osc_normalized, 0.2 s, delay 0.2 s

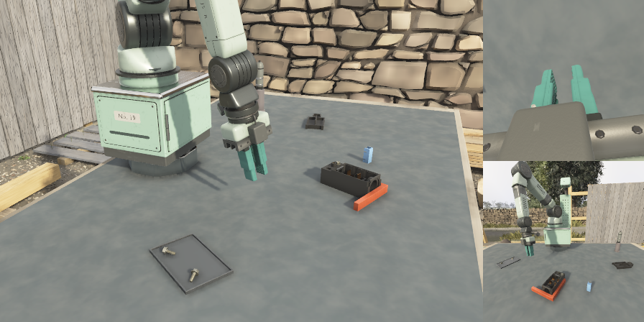R 347 -160 100, 18 11 -98, -44 -88 -17, 22. Camera 638 -919 476, -36 84 -40, 92 39 -1

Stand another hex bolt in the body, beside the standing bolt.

[-0.128, -0.221, -0.024, 0.021, -0.187, 0.152, 0.54]
